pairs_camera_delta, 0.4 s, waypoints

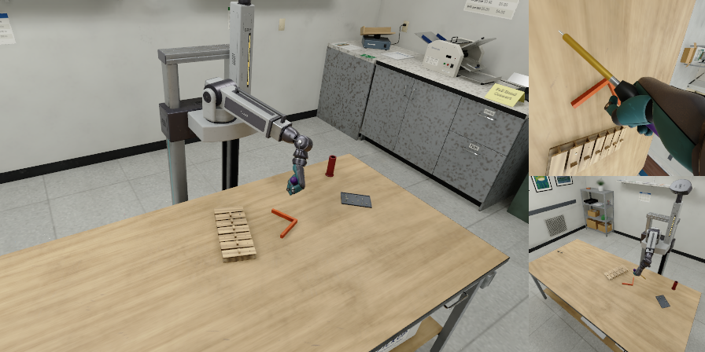R 94 75 1584, -75 65 13, 64 76 -14, 0, tips 36 64 102, 19 31 74, 5 29 74, -8 26 68, -20 28 68. Base. Camera 1815, 6 -83 -55

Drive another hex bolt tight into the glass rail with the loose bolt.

position x=-93 y=-17 z=-23 rotation rx=-7.9 ry=+5.5 rz=+15.6 thumb thumb_x=-2 thumb_y=+1 thumb_z=-1 index index_x=+1 index_y=-1 index_z=-4 middle middle_x=+0 middle_y=+0 middle_z=+0 ring ring_x=+0 ring_y=+1 ring_z=-5 little little_x=+2 little_y=+1 little_z=-14
